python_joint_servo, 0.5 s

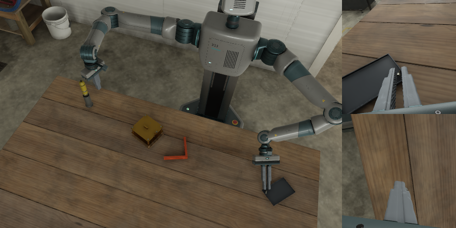R joints 102 89 -94 102 -88 97 -59, 442 -623 216, 0 0 -100, 95 -30 0, 0. L joints 82 56 -124 120 5 -76 -61, 632 398 33, 76 30 -57, 36 -93 0, 12. Torso joints 670. Base. Camera 1308 65 1468, -54 -16 -82, -32 95 2
right.servo_j([1.779, 1.558, -1.642, 1.788, -1.538, 1.701, -1.036])
right.gripper.move(0.000)
left.servo_j([1.435, 0.984, -2.170, 2.103, 0.086, -1.324, -1.068])
left.gripper.move(0.012)
torso.move(0.670)
base.move(0.000, 0.000, 0.000)

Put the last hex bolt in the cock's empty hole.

right.servo_j([1.777, 1.559, -1.644, 1.788, -1.538, 1.698, -1.037])
left.servo_j([1.405, 1.101, -2.150, 2.046, -0.061, -0.993, -1.207])
torso.move(0.671)
